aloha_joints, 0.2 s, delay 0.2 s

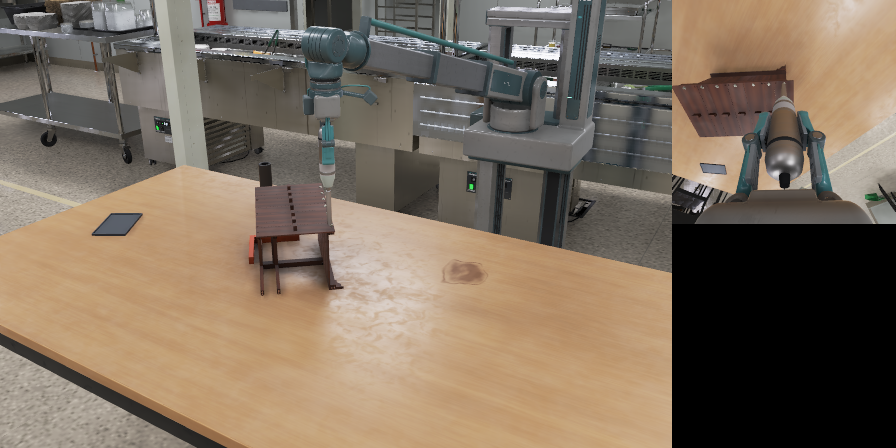R joints 5 105 272 272 0 -105 46, 1015 -79 324, 1 -1 -100, 77 63 0, 34. Torso joints 555. Base. Camera 2147 689 763, -76 -51 -40, -54 84 -3
[0.080, 1.840, 0.272, 0.272, -0.002, -1.835, 0.802, 0.35, 0.555, 0.000, 0.000, 0.000]

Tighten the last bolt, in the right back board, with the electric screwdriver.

[0.082, 1.834, 0.271, 0.271, 0.012, -1.828, 0.803, 0.00, 0.555, 0.000, 0.000, 0.000]
